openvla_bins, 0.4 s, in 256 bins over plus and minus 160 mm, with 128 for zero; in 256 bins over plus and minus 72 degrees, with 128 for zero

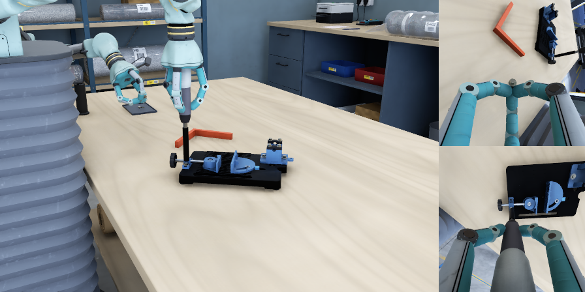R -82 -95 1008, 1 94 35, 74 23 -63, 21, tips 0 -20 146, 15 11 145, -15 7 145. L -244 -138 1355, 54 80 -27, 46 -55 -70, 0, tips 0 9 132, 8 -4 132, -5 -3 131. Base. Camera 438, -1 -94 -34

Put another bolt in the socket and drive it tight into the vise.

126 99 122 129 128 128 11 128 128 129 129 129 129 128 128 128 128 128 128 128 128 128 0 128 128 128 128 128 128 129 128 127 128 128 128
